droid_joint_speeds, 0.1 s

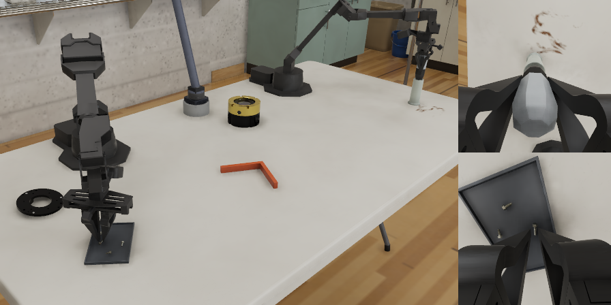R joints -29 28 90 0 62 -155, 461 -692 21, 0 0 -100, -81 -59 0, 10. L joints -29 36 49 0 95 -14, 520 720 152, 0 -1 -100, 25 -97 1, 33. Camera 1310 -1138 703, -63 63 -45, 70 71 2

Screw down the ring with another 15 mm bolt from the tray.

[-0.02, 0.01, -0.03, 0.00, 0.03, -0.02, 0.85, 0.00, 0.00, 0.00, 0.00, 0.00, 0.00, 0.57]
